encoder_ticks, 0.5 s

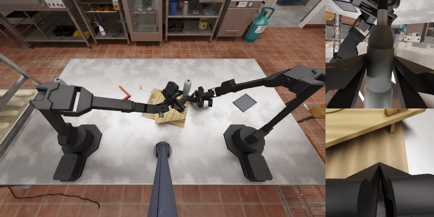R joints 30 13 134 97 34 -133, 343 -179 779, 17 73 -67, 97 -23 -1, 0. L joints 78 25 95 -127 29 -40, 265 -126 945, 56 -81 -19, 81 58 -7, 29. Head 0 60. Camera -93 0 1412, 50 0 -87, 0 -100 0
2387,2195,3576,3146,2429,531,0,2936,2334,3129,599,2373,1591,29,2048,2730

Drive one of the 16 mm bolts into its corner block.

2387,2195,3576,3146,2429,531,0,2936,2335,3132,594,2375,1597,19,2048,2730
